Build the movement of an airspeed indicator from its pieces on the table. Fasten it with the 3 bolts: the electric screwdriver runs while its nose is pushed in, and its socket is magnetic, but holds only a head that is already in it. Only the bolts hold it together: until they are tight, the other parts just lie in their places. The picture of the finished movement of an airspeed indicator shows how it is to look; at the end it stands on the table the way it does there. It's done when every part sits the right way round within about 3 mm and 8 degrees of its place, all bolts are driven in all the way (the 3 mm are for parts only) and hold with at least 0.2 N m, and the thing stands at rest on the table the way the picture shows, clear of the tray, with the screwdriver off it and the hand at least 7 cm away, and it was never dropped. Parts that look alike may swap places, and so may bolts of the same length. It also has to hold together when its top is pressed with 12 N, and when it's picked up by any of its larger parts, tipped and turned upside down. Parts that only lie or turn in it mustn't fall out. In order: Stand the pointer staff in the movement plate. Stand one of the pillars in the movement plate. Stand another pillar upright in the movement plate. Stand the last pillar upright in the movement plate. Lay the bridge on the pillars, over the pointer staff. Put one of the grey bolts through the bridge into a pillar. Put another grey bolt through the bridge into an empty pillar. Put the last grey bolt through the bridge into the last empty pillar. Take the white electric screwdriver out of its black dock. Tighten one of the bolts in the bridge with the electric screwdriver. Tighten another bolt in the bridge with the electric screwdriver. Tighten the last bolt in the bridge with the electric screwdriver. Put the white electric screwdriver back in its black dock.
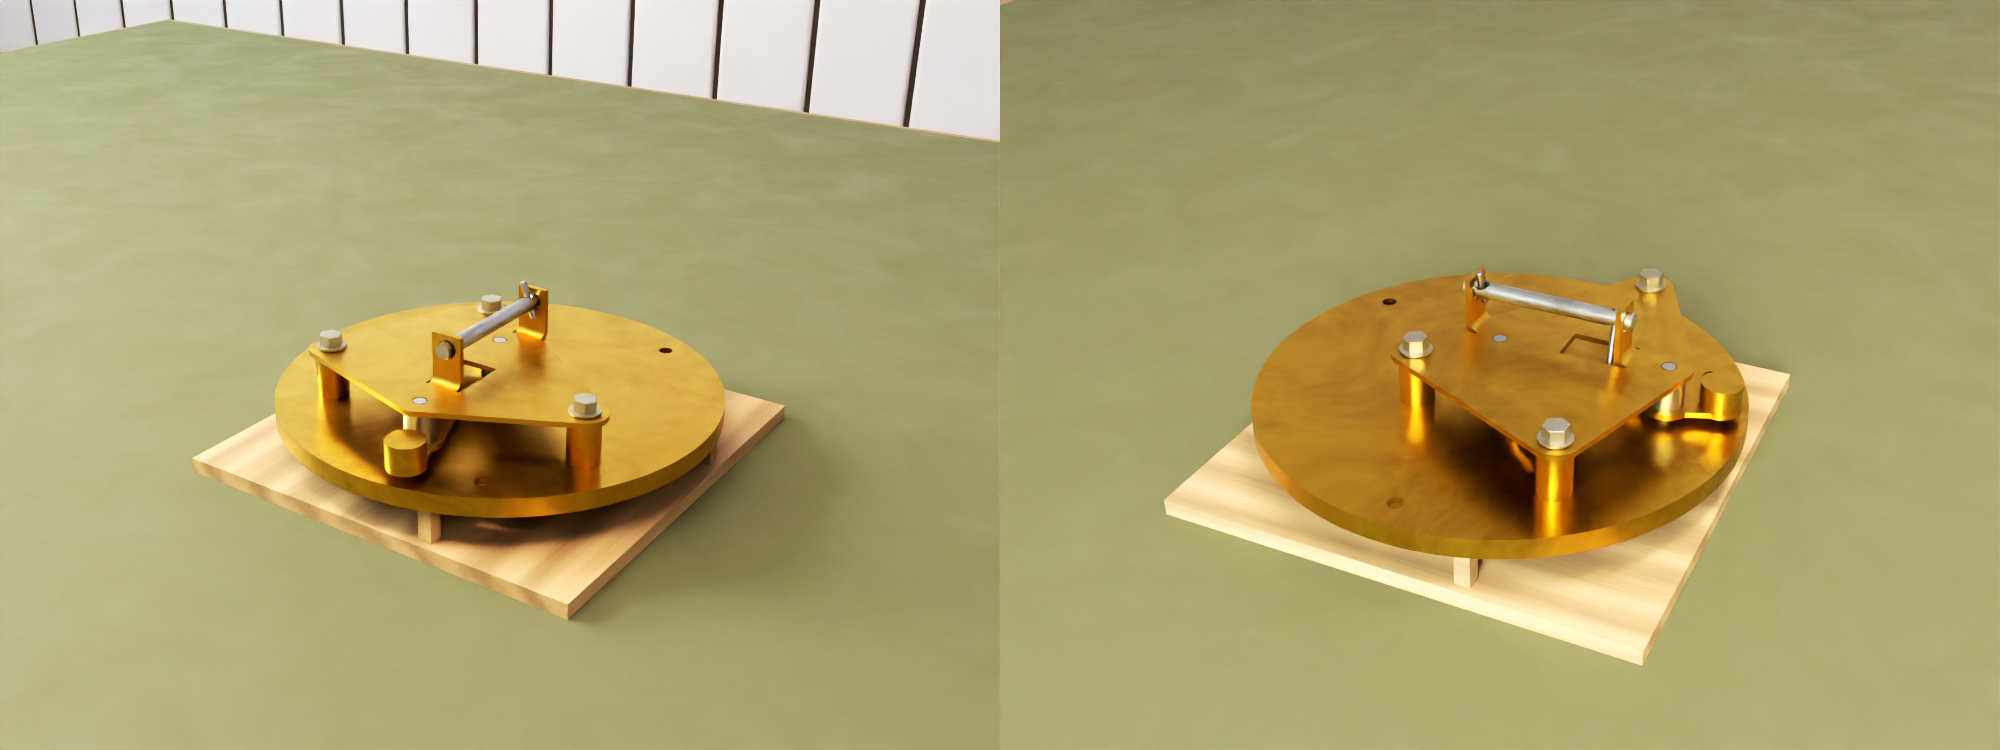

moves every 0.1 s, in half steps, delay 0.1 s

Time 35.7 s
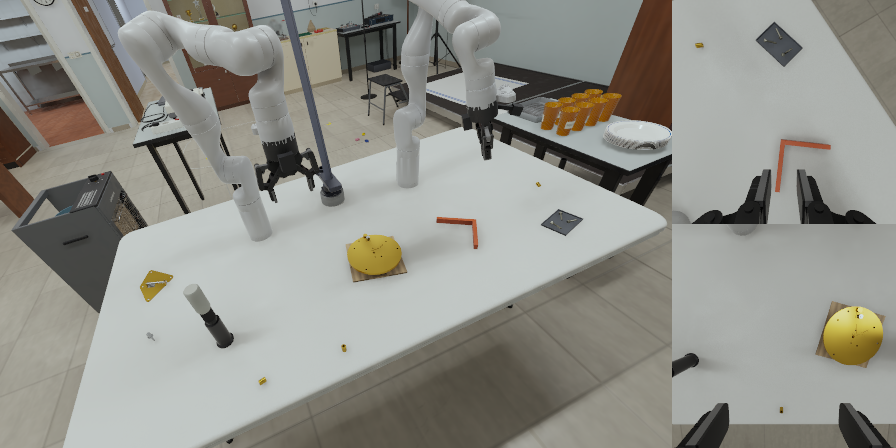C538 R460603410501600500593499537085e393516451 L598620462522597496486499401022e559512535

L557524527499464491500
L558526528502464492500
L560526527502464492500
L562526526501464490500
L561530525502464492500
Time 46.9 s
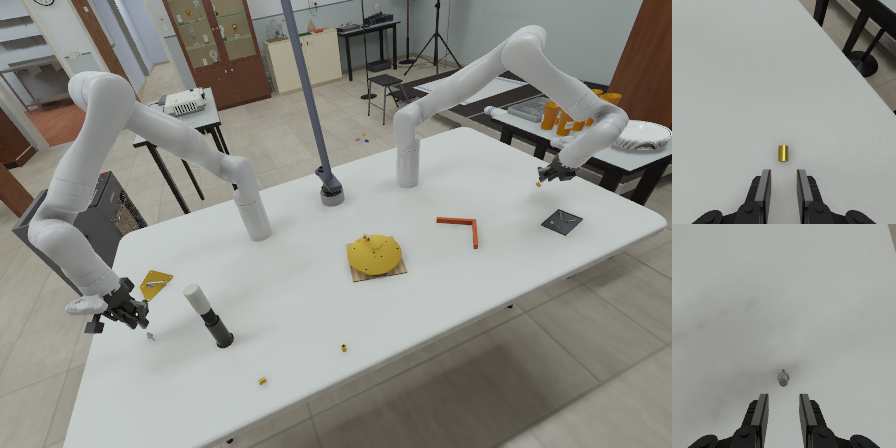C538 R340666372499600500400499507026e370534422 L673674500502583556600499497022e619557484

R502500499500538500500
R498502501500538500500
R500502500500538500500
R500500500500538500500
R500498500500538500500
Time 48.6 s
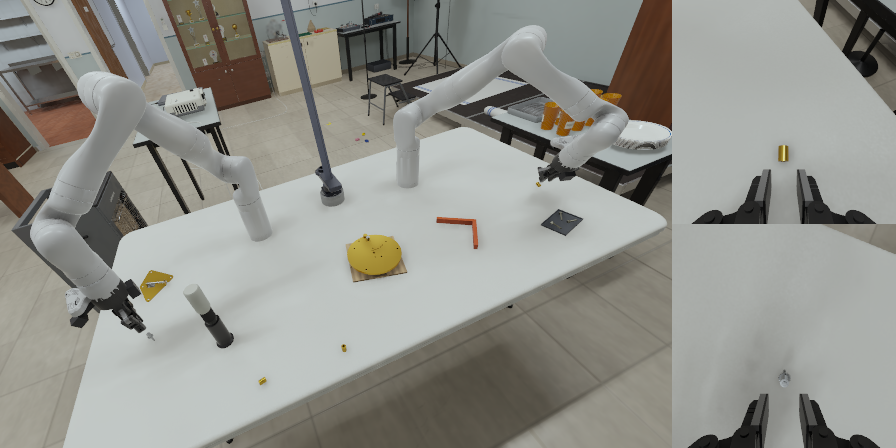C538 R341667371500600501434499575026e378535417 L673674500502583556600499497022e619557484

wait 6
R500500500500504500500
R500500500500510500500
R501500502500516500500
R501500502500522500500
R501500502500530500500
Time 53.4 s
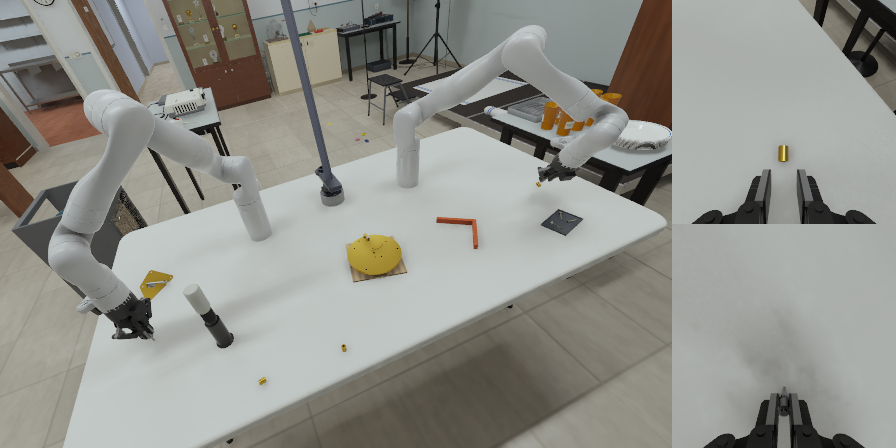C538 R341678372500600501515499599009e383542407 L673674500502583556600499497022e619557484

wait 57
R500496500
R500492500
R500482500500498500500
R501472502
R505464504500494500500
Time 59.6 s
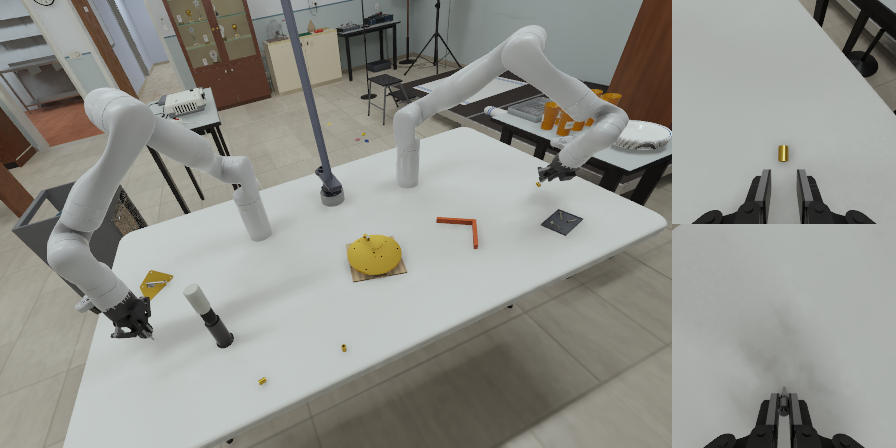C538 R341676372500600501515499599008e384542408 L673674500502583556600499497022e619557484

R510464508500490500500
R516468516500482500500
R523474524500472500500
R530478527500466500500
R534480531502464499500
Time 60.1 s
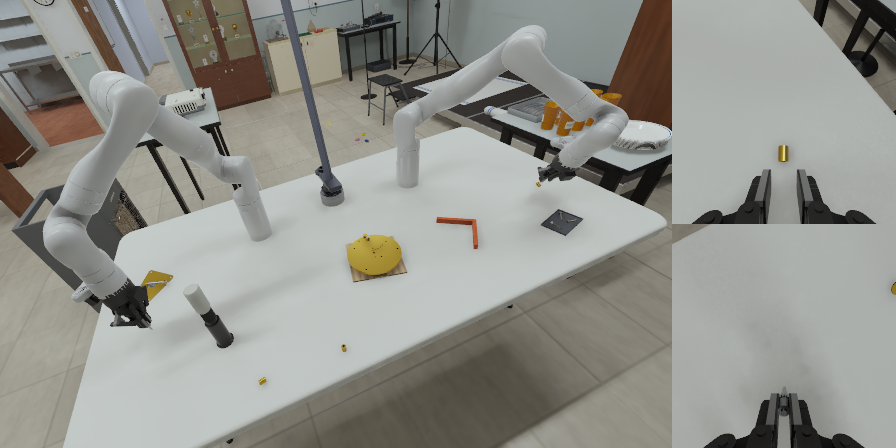C538 R344668375500600500502500600008e386535415 L673674500502583556600499497022e619557484

R535480533502462499500
R536482534500460500500
R535484533500462500500
R534486531500462500500
R532488527500462500500
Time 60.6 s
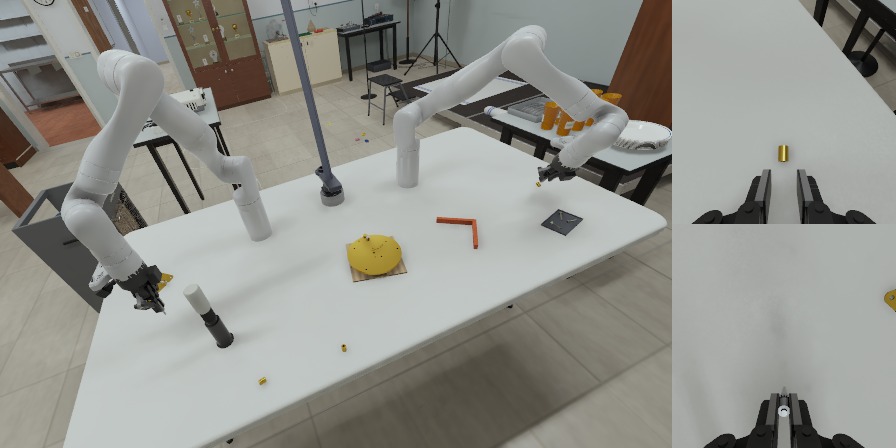C538 R353663383500600500468500595008e389527425 L673674500502583556600499497022e619557484

R532490527500462500500
R532488527500462500500
R532488527500460500500
R532490527502462499500
R535490528502462499500
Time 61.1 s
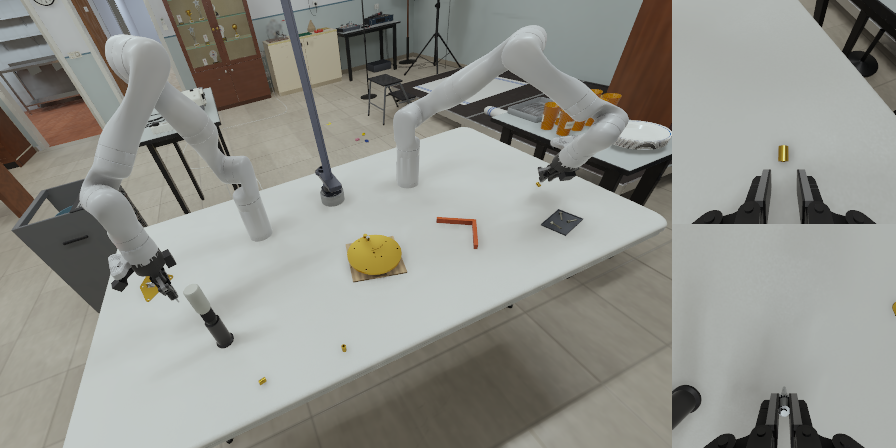C538 R361660391500600500437500578008e391522435 L673674500502583556600499497022e619557484

R536490530500462500500
R536492530500462500500
R536492530500462500500
R536492530500462500500
R535492528500462500500
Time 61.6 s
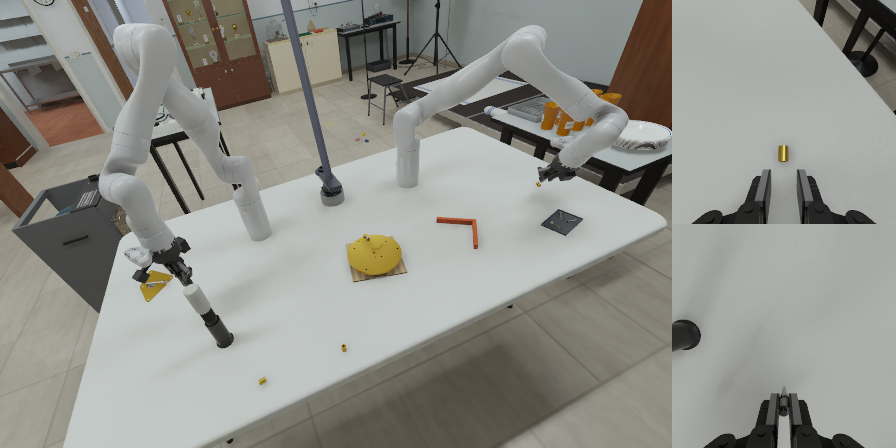C538 R370658398500600500414500551008e393518444 L673674500502583556600499497022e619557484

R534492526500462500500
R535492524500462500500
R536494525502460499500
R536492525502460499500
R534492526500462500500
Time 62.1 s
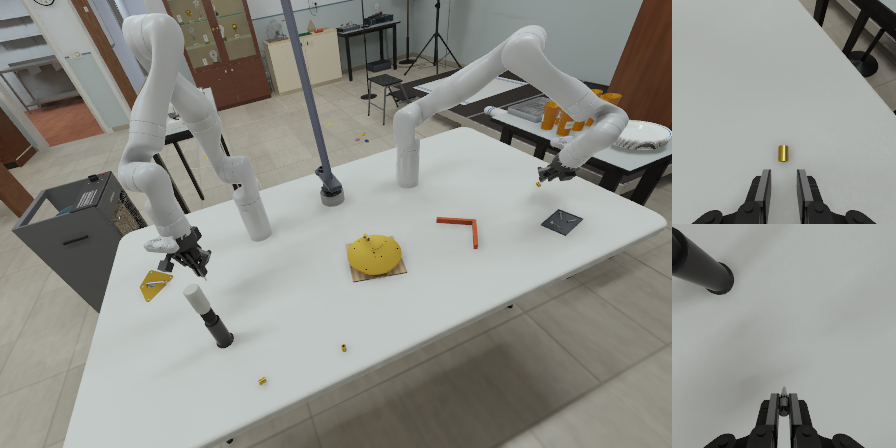C538 R379656405499600500402499518008e395515453 L673674500502583556600499497022e619557484

R535492524500462500500
R536494525500462500500
R536494525502462499500
R537494524500462500500
R538494522500462500500
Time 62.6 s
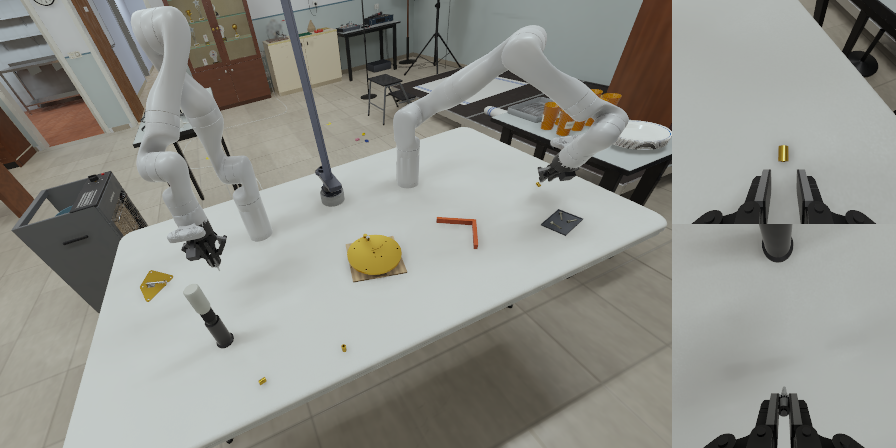C538 R388654412499600500401499483008e396513461 L673674500502583556600499497022e619557484

R537494524500462500500
R536496523502462499500
R537498520501462497500
R538498517499462498500
R537498520500462500500
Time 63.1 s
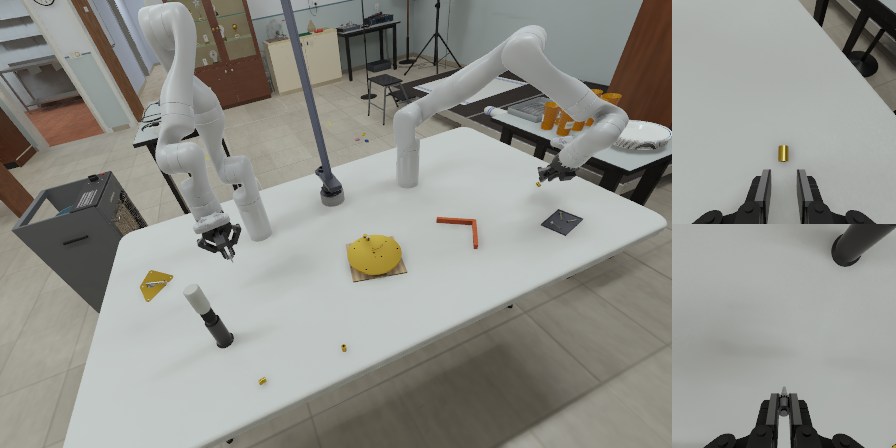C538 R398653418499600500413499450008e398512468 L673674500502583556600499497022e619557484

R536498518500460500500
R537496515500462500500
R541496515500462500500
R541496515502462499500
R541496515502462499500
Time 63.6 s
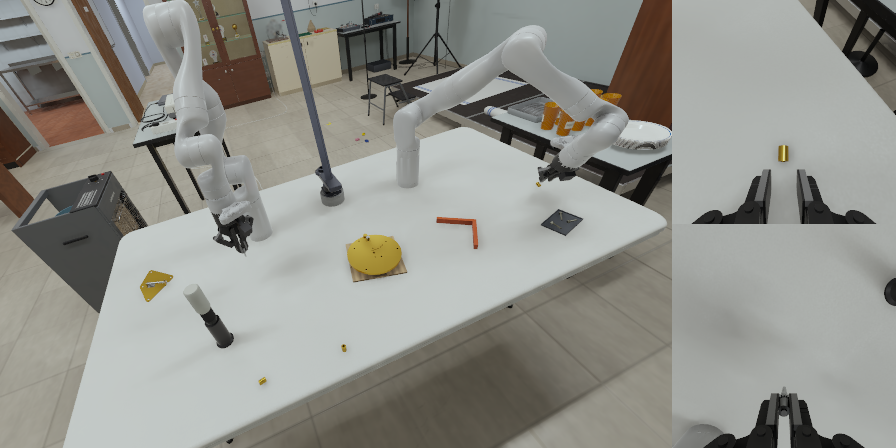C538 R408652422499600499436499423008e399511472 L673674500502583556600499497022e619557484

R543496514501462497500
R542496512499460498500
R540498513500460500500
R539500512500462500500
R539502512502462499500
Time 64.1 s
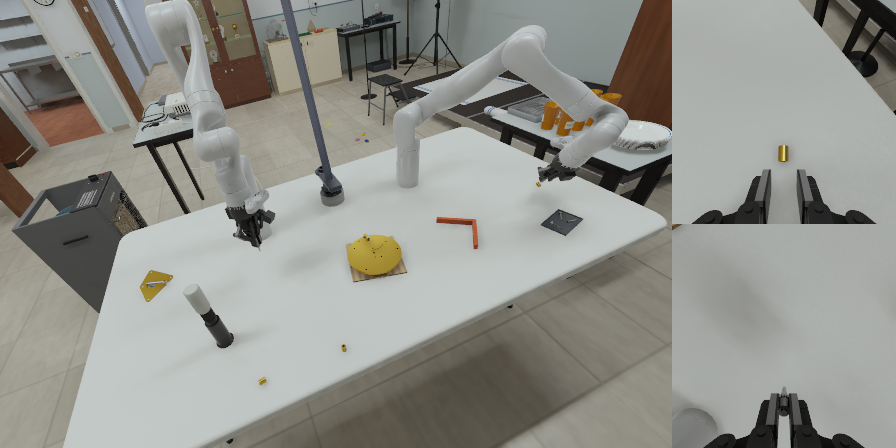C538 R419651426499600499467499406008e399511474 L673674500502583556600499497022e619557484

R538500510502462499500
R539500512500462500500
R539500512500462500500
R541500511499462498500
R543500510501462497500
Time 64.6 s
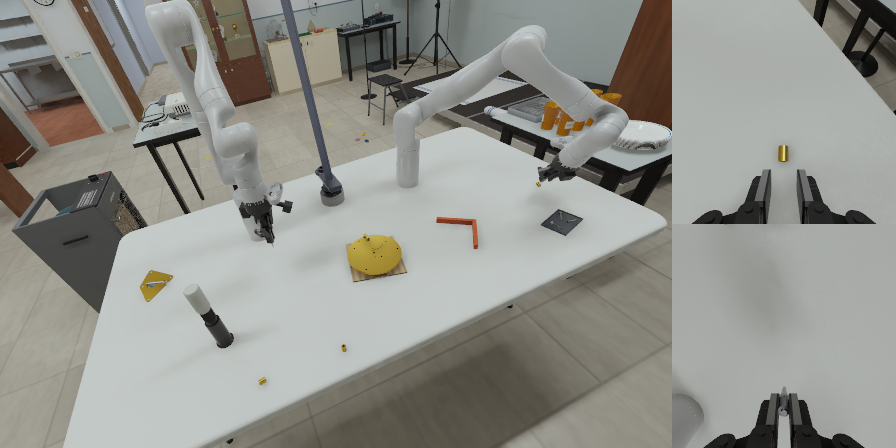C538 R429651429499600499501499400008e400511472 L673674500502583556600499497022e619557484

R543500507500462500500
R543502507500460500500
R543504507500460500500
R541504506502462499500
R540504505500462500500
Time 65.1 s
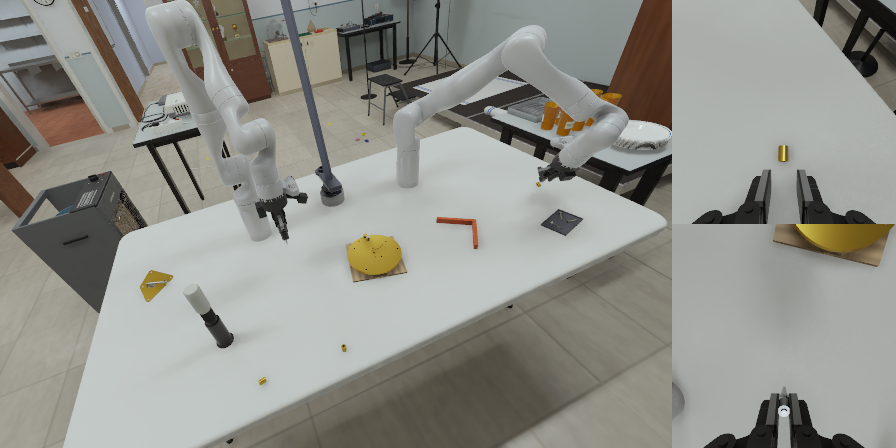C538 R440652432500600499536499407008e402512467 L673674500502583556600499497022e619557484

R540504505500462500500
R544502504499462498500
R546500503500462500500
R544502504500462500500
R546504503500462500500
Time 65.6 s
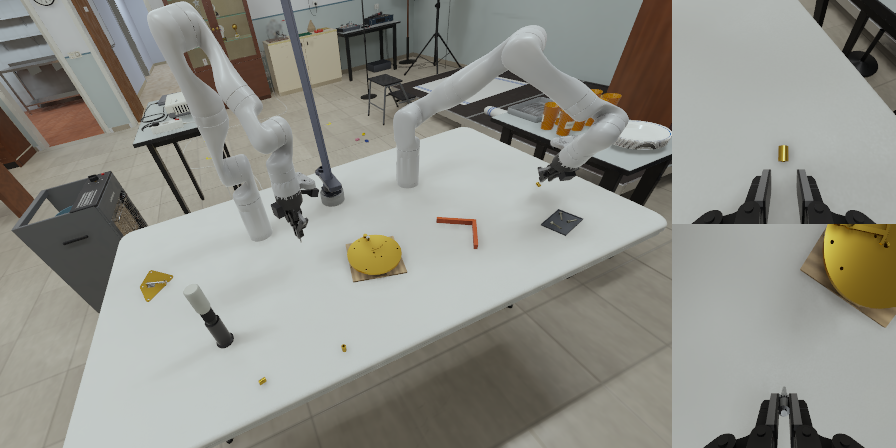C538 R451652433500600499565499424008e406513460 L673674500502583556600499497022e619557484

R546506503500462500500
R547504500500460500500
R542506501500462500500
R541506499500462500500
R541508499499462498500
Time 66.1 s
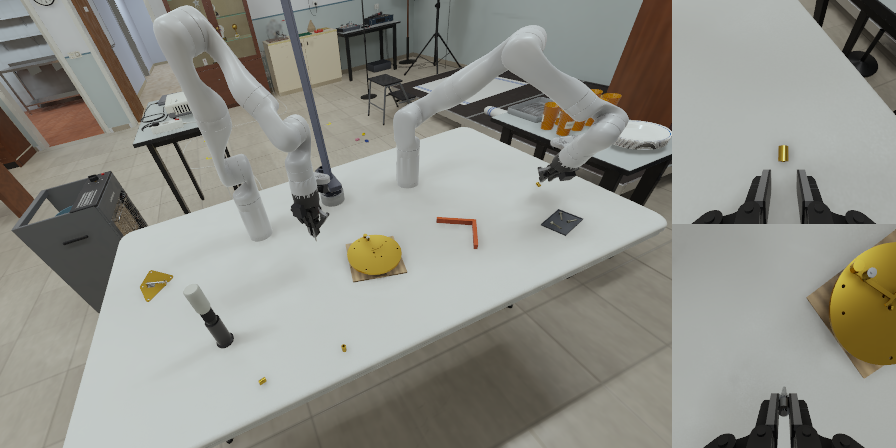C538 R463653434500600500588500452008e412516452 L673674500502583556600499497022e619557484

R541506499499462498500
R544508500500462500500
R546506499500460500500
R544506500500462500500
R544506500500462500500
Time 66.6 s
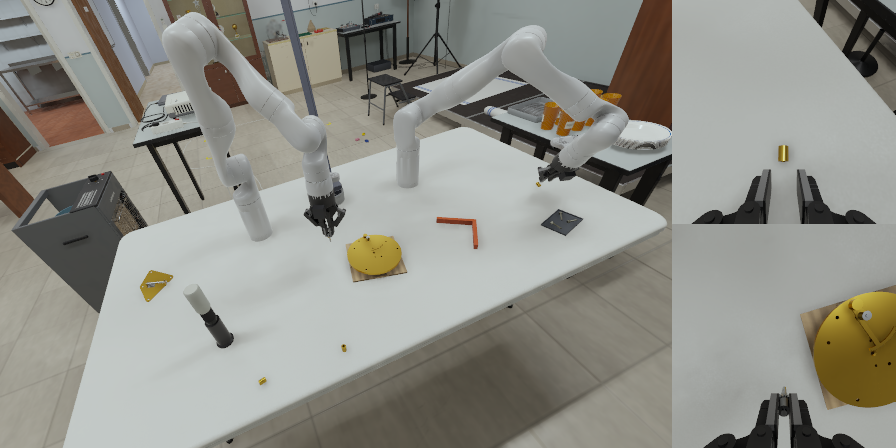C538 R474655434500600500599499485008e419520443 L673674500502583556600499497022e619557484

R544508500500462500500
R547508498500462500500
R546510496500462500500
R549512497500462500500
R547512498500462500500
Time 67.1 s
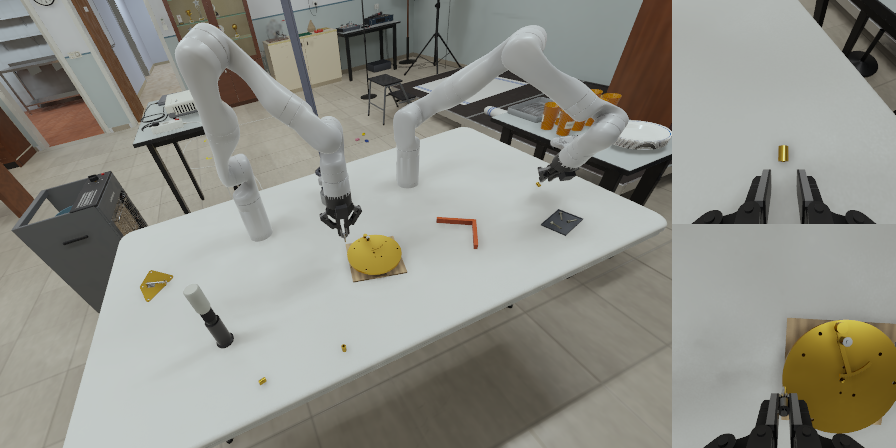C538 R486657434501600500598499520008e427525435 L673674500502583556600499497022e619557484

R538508498499470498500
R521504500499484498500
R504500500
hold
hold
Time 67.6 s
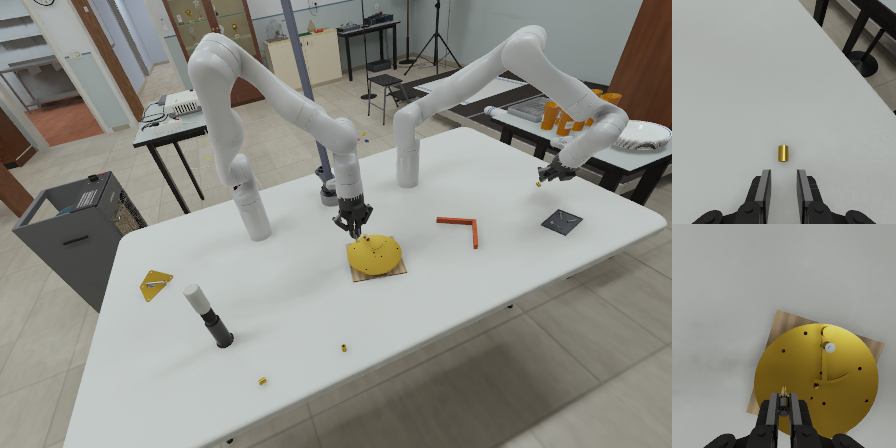C538 R494659433501600500592499540008e432530430 L673674500502583556600499497022e619557484

hold
R506502499500494500500
R521508497500480500500
R536514495501468502500
R545516497499462503500
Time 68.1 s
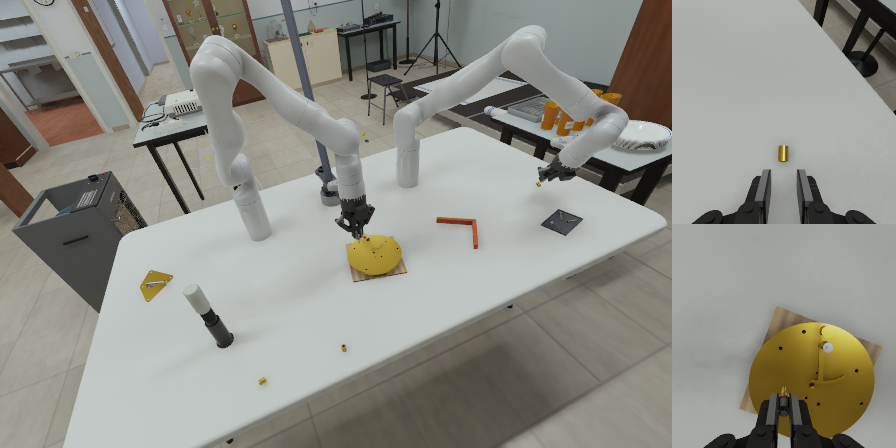C538 R496660433501600500588499548008e433531429 L673674500502583556600499497022e619557484

R543518498498464501500
R535522500499472498500
R524526497499480498500
R516530500500488500500
R506528499500494500500
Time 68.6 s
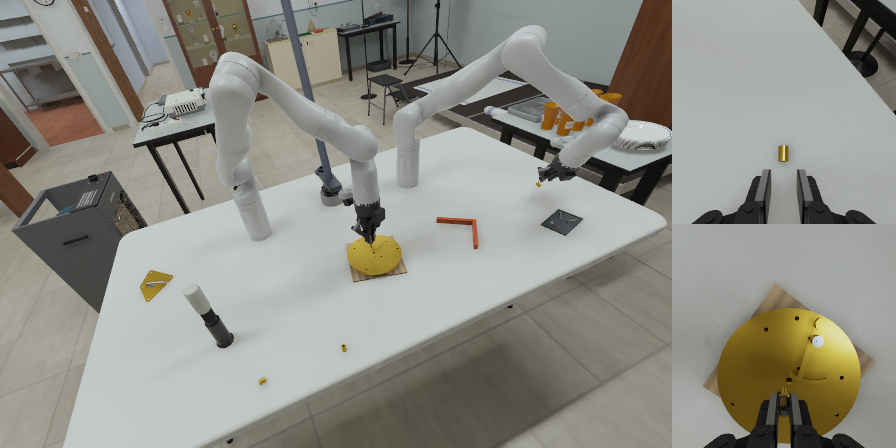C538 R505666433500600500572499569008e441539423 L673674500502583556600499497022e619557484

R502520499
R500512500
hold
hold
hold
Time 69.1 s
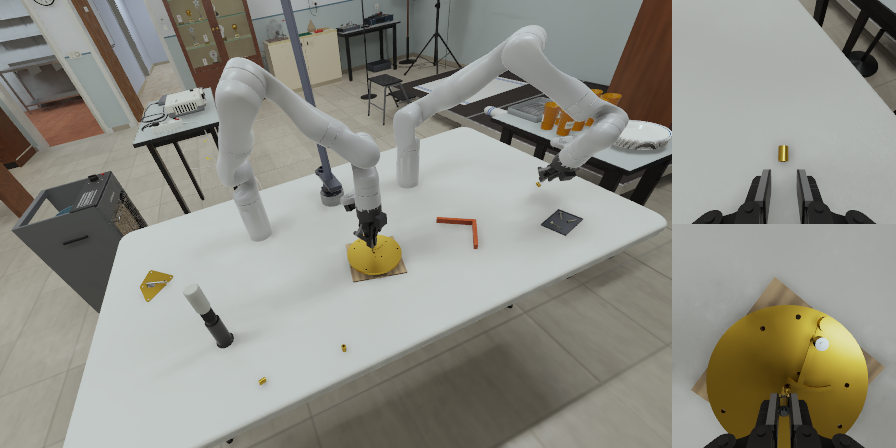C538 R505670432500600500571499570008e444541421 L673674500502583556600499497022e619557484

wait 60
R503502501
R507504500498502501500
R507506500
R503504501
R500504500
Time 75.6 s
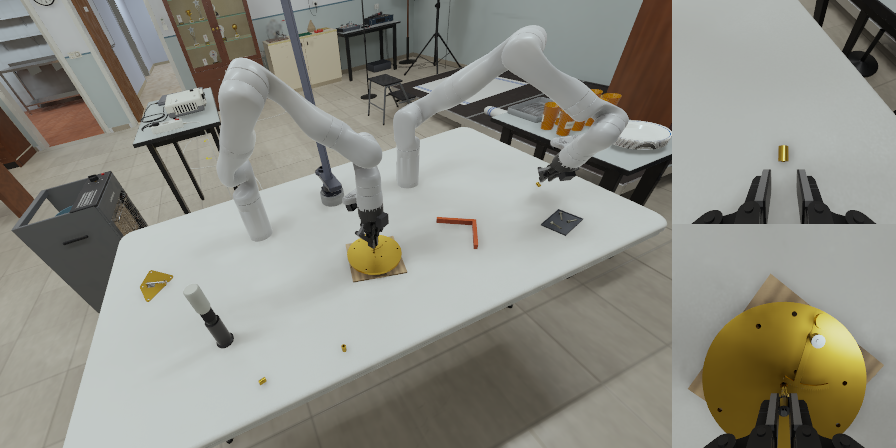C538 R507670433500600500572500569008e446542422 L673674500502583556600499497022e619557484

R500504500
R500506500
R498506501
R498506501
R500508500
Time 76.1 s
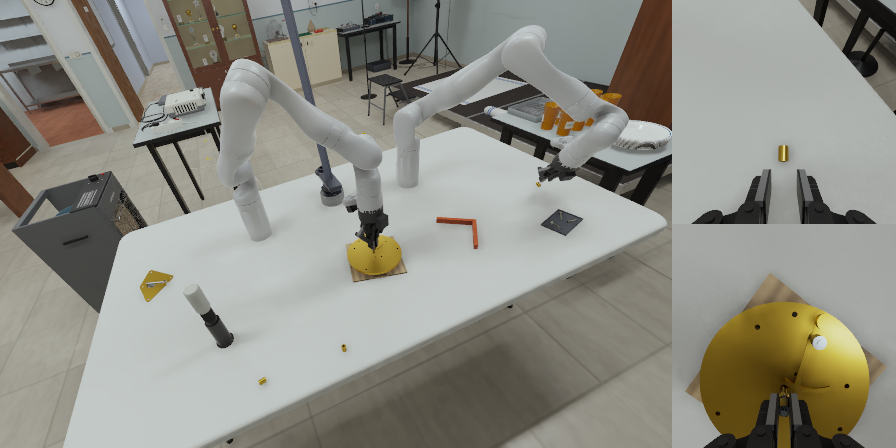C538 R506672433500600500572500569008e446542422 L673674500502583556600499497022e619557484

R500510500
R500510500
R500508500
R500508500
R500506500
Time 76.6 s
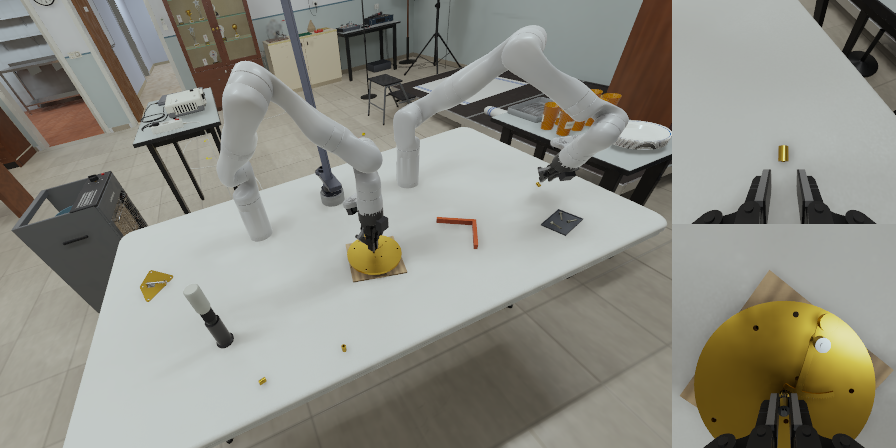C538 R506674433500600500572500569008e447543421 L673674500502583556600499497022e619557484

R500504500
R500504500
R500504500
R500504500
hold
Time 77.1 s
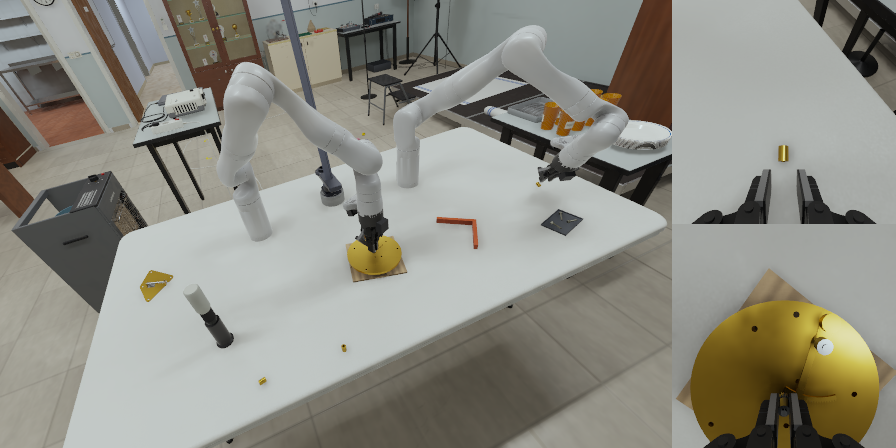C538 R506675433500600500572500569008e448544421 L673674500502583556600499497022e619557484

R500502500
R500502500
hold
hold
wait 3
Re496510486
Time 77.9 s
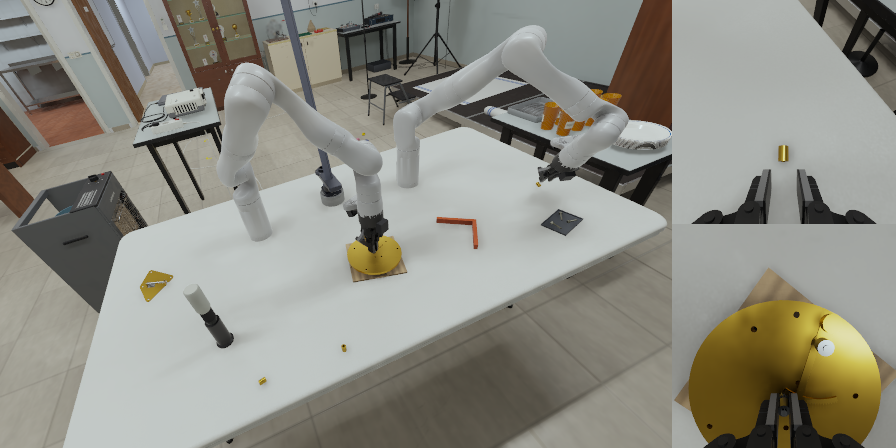C538 R506676433500600500572500569008e448544421 L673674500502583556600499497022e619557484

hold
R500502500500500500514
R500500500
hold
hold
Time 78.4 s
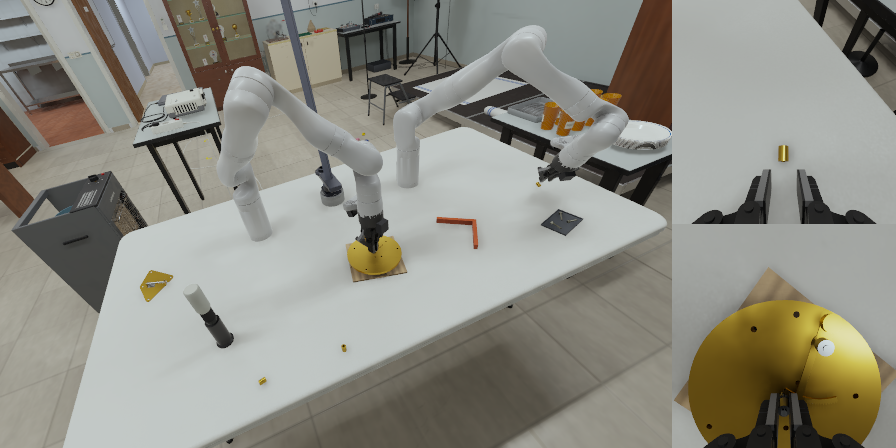C538 R506676433500600499572500569011e448546419 L673674500502583556600499497022e619557484

hold
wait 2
R499496498
R499488498
R500480500
R501474502
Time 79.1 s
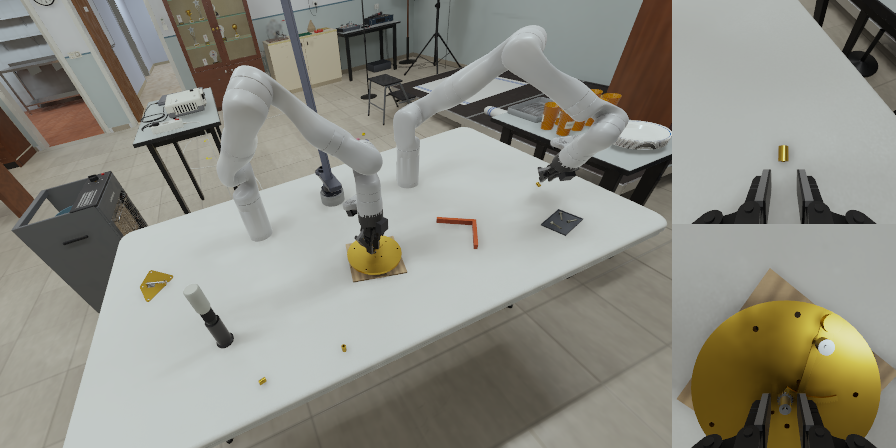C538 R506675432500600499572500569023e447545419 L673674500502583556600499497022e619557484

R498472501
R498474501
R500480500
R501490502
R500496500
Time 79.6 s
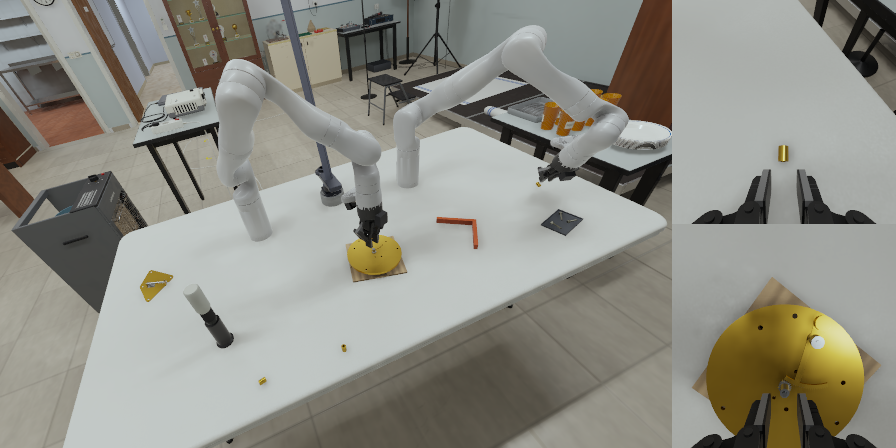C538 R506668433500600499572500570023e444542421 L673674500502583556600499497022e619557484

hold
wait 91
R500496500
R500490500
R499480494500502500504
R496468481
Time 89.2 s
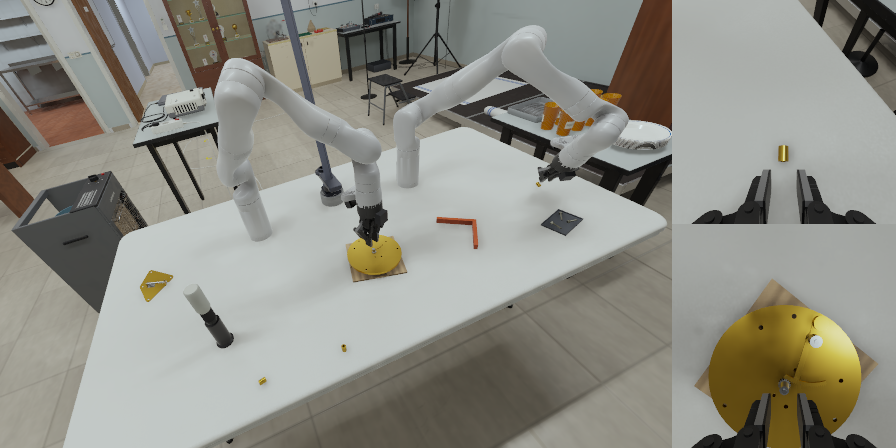C538 R506667433500600499572500569023e444541421 L673674500502583556600499497022e619557484

R493462465500504500500
R484464445502506499500
R473470426503508501497
R469476407500508500500
R468484403500508500500
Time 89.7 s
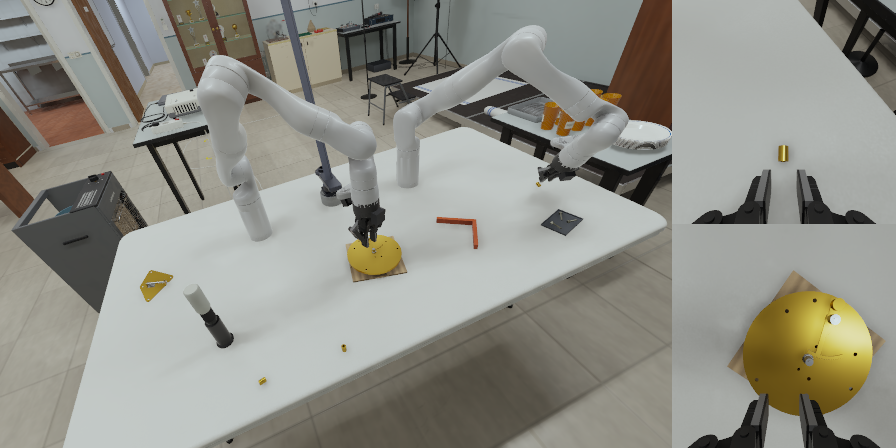C538 R503659422500600500575500566026e435539419 L673674500502583556600499497022e619557484

R462494399500510500500
R458500401501510502500
R459506406500510500500
R460510405500510500500
R460514400500510500500
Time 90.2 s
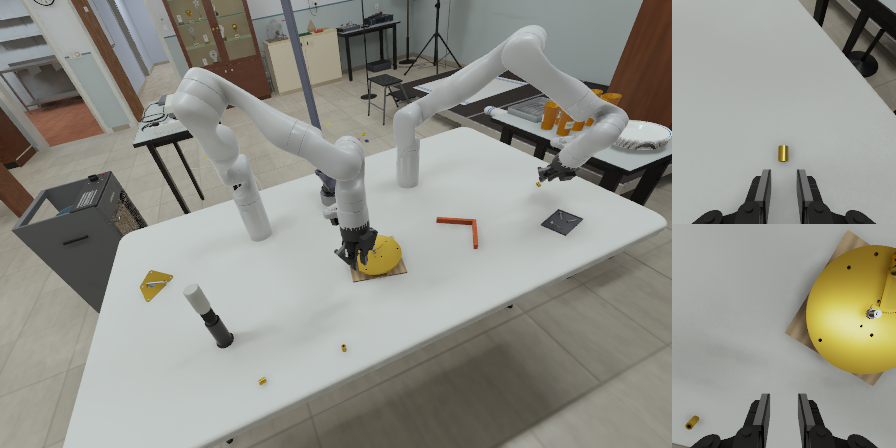C538 R494657396500600500580500560024e425542410 L673674500502583556600499497022e619557484

R464518398500510500500
R466522399500510500500
R468526405500510500500
R466532406500510500500
R469534416498508501500
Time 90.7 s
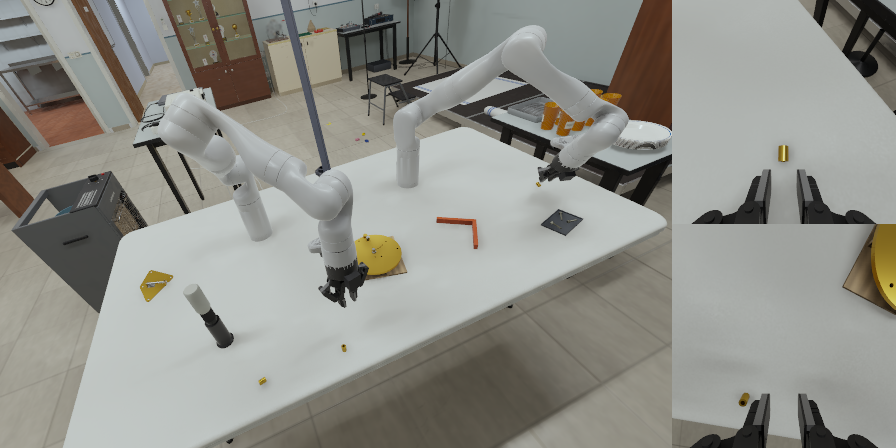C538 R485662370500600501585499553024e419551400 L673674500502583556600499497022e619557484

R474538432498506501500
R483536455
R492528475499502498500
R498518489
R501508497
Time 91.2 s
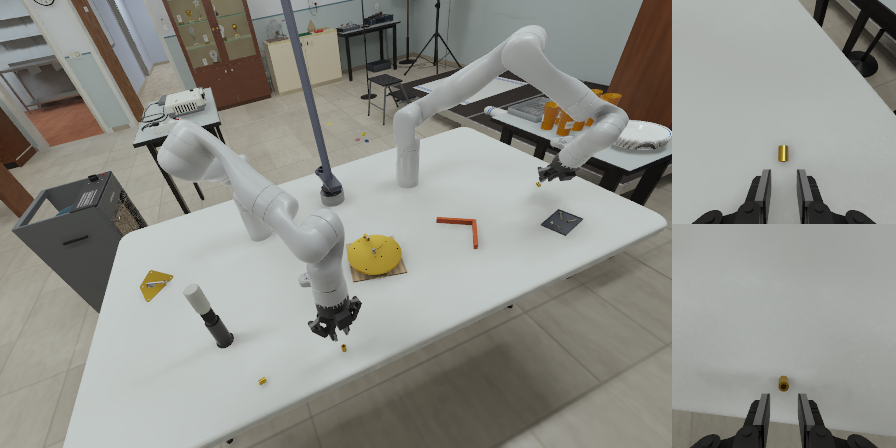C538 R479670355500600501587499549024e417560393 L673674500502583556600499497022e619557484

hold
hold
hold
hold
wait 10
R500502500500504500500
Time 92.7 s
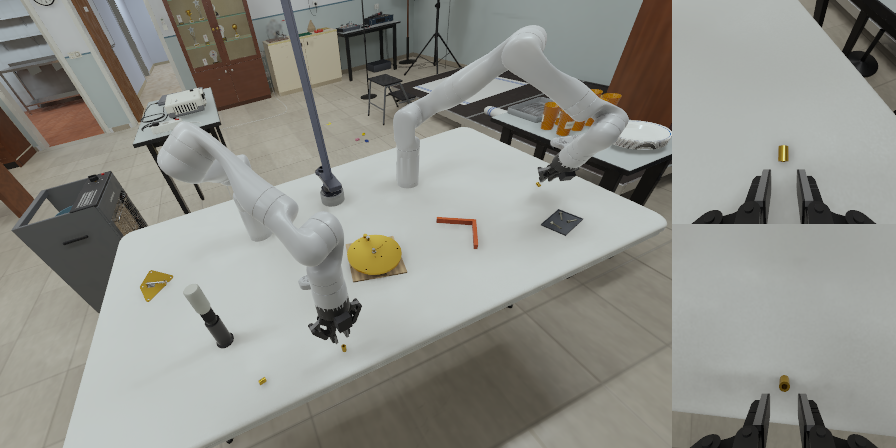C538 R479671355501600501587499548024e417560393 L673674500502583556600499497022e619557484

R500506500500508500500
R502512499500514500500
R503518498500522500500
R503524498500526500500
R503526498500526500500
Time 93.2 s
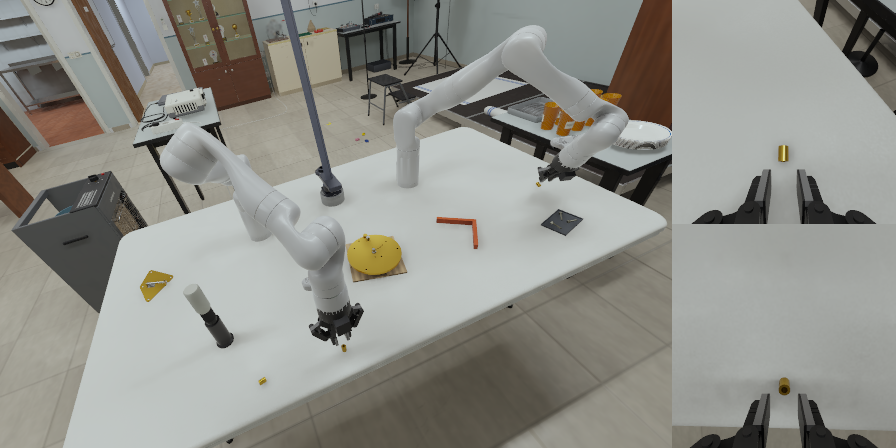C538 R479674354501600501593499537024e419561393 L673674500502583556600499497022e619557484

R501528497500520500500
R503528498500514500500
R499526498
R500522500
R499512498
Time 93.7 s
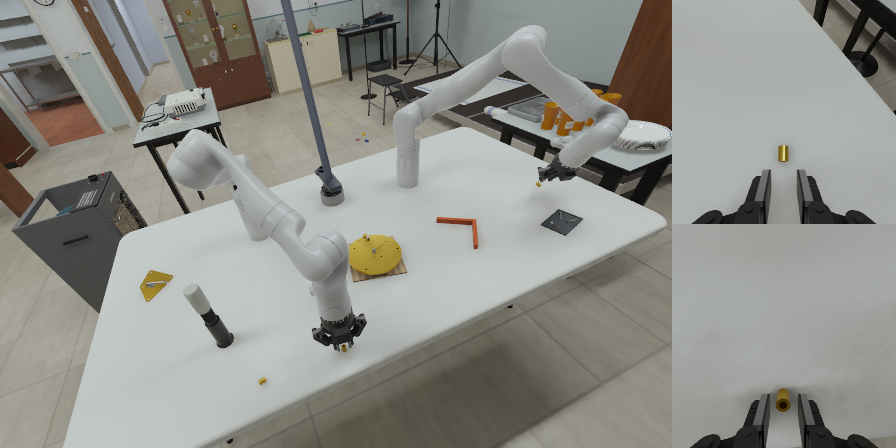C538 R480681354500600501597499524024e421564391 L673674500502583556600499497022e619557484

R500506500498500501476
R500504500
hold
hold
hold
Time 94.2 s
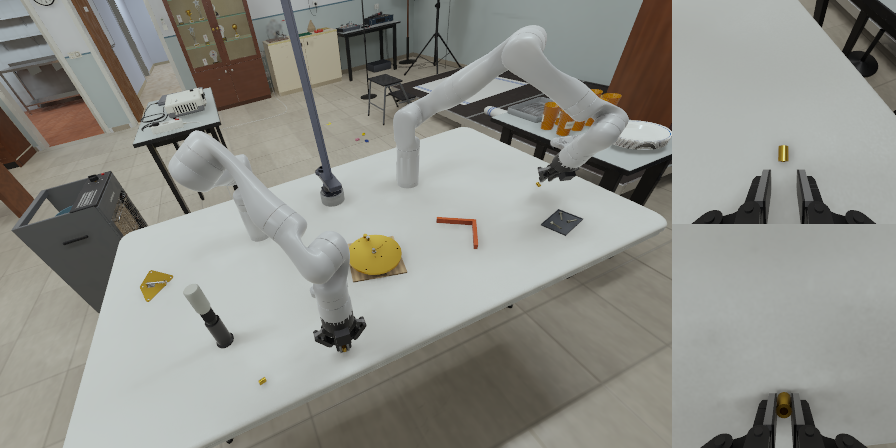C538 R480683354500600500597500524011e422565391 L673674500502583556600499497022e619557484

hold
hold
hold
hold
hold
Re503494505
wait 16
R500496500
R500492500
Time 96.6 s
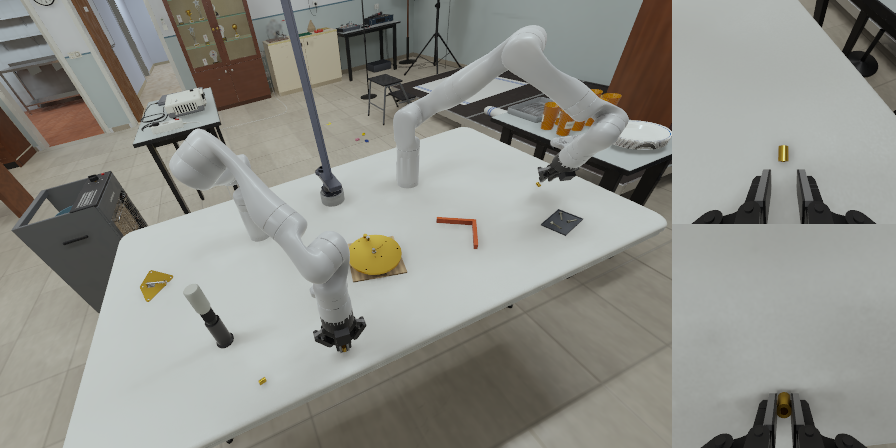C538 R480683354500600500597500524011e423564392 L673674500502583556600499497022e619557484

R500482500
R501472502
R505464509
R510456522
R520452542
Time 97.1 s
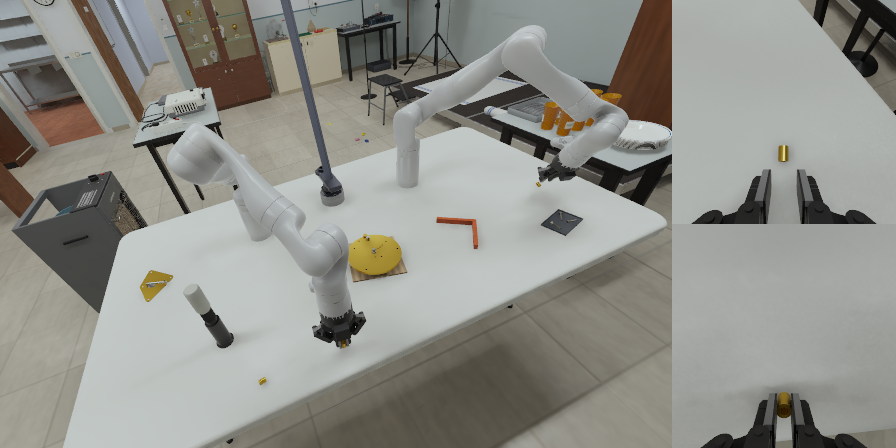C538 R480678355500600500597500524011e422561393 L673674500502583556600499497022e619557484

R530454563
R538462580
R540470588
R540476592
R541480594
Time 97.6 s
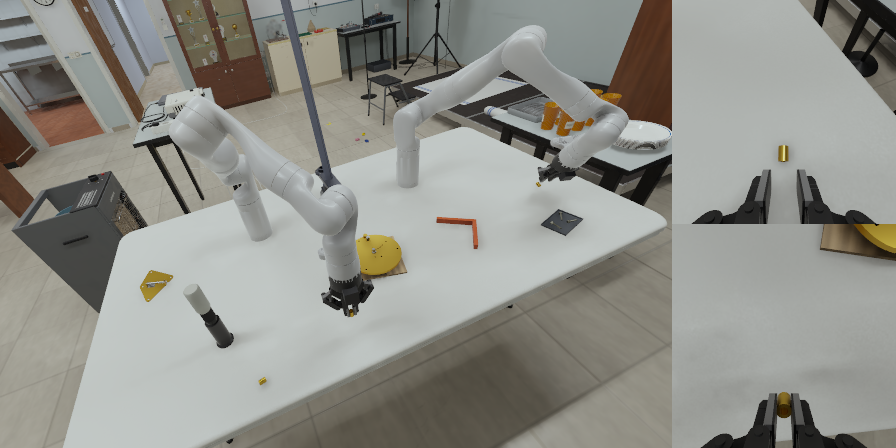C538 R488667371500600500597500524011e425550402 L673674500502583556600499497022e619557484

R542482596
R542490596
R542496596
R541500594
R542502596
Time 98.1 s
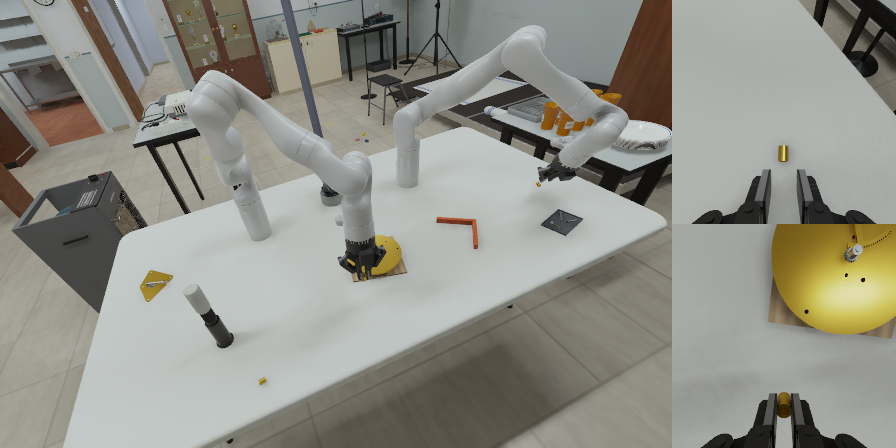C538 R498664396500600500597500524011e433543412 L673674500502583556600499497022e619557484

R543506598
R542510596
R541516585
R533526569
R523532547
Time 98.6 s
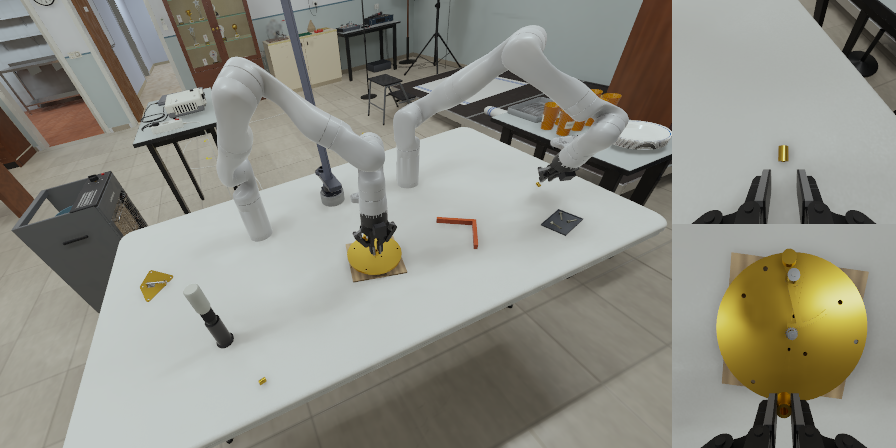C538 R509665421500600500597500524011e444541422 L673674500502583556600499497022e619557484

R513532527502500499500
R507530512
R504526502
R502516499
R500510500
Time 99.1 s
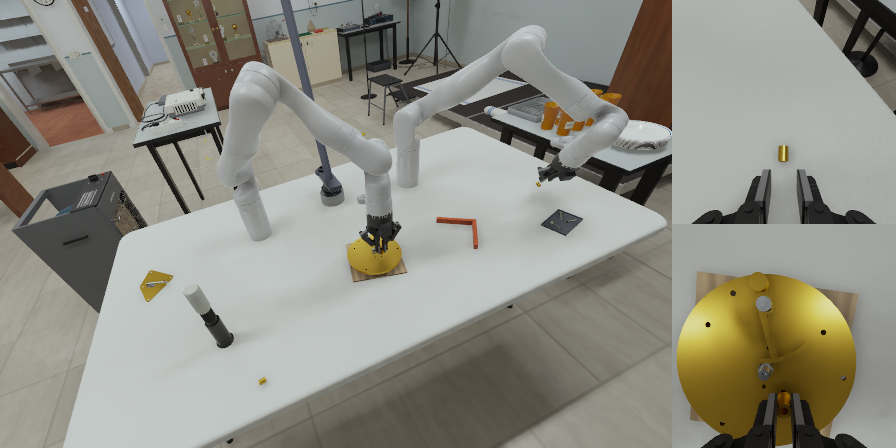C538 R513673428500600501597500524011e451545423 L673674500502583556600499497022e619557484

hold
hold
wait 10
R499500498
R498504497
R498506497
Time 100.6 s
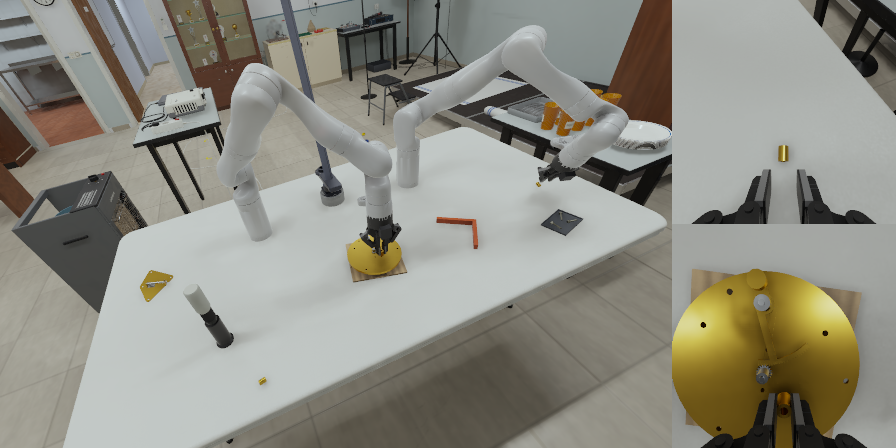C538 R513675428500600500597500524011e451545422 L673674500502583556600499497022e619557484

R499508498
hold
R500504500
hold
hold
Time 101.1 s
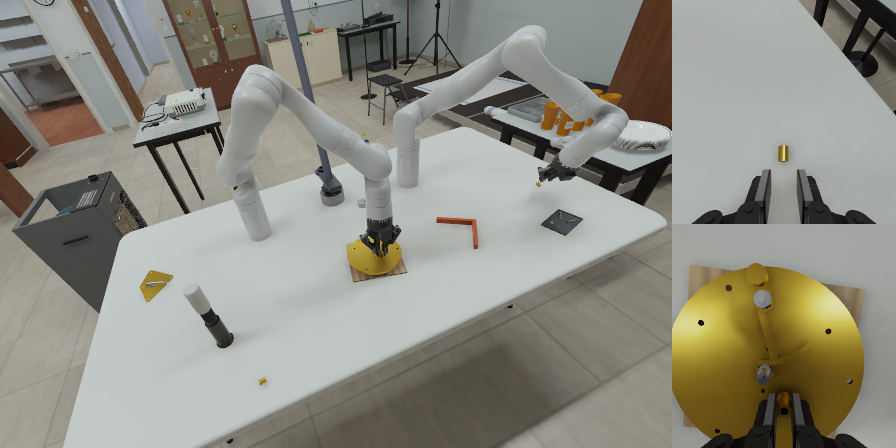C538 R512676427500600500597500524011e452546422 L673674500502583556600499497022e619557484

R500500500
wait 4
R500500500500500500514
R500500500500500500512
hold
hold
hold
